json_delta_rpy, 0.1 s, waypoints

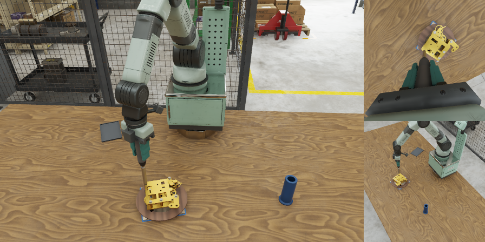R 435 -158 204, 0 0 -100, 50 87 0, 30. Camera 1105 63 806, -82 -10 -57, -10 99 -3

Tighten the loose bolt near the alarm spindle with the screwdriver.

{"arm": {"position": {"x": -0.3, "y": -0.5, "z": -3.9}, "rotation": {"roll": -0.1, "pitch": 0.1, "yaw": 0.3}, "grip": 0.00}}
